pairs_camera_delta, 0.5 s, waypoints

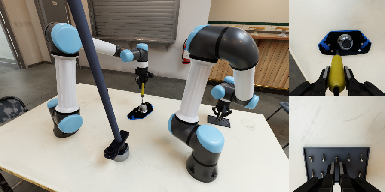R 526 151 1071, -1 88 48, -94 -17 30, 7. L -14 -78 1141, -1 88 48, -63 37 -68, 29. Camera 682, 1 -88 -48

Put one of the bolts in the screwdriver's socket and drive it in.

R: position x=+0 y=+0 z=+0 grip=+1 | L: position x=+0 y=+3 z=+2 rotation rx=-0.1 ry=+0.0 rz=-0.1 grip=-10
